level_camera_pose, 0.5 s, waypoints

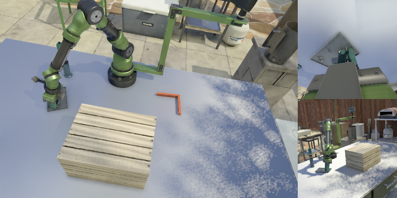R -377 821 589, -20 98 4, -19 0 -98, 11. Camera 840, 9 77 63, 99 -12 0
R406705397480598504481500402011

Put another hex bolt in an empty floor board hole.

R406705397480598504481500402000
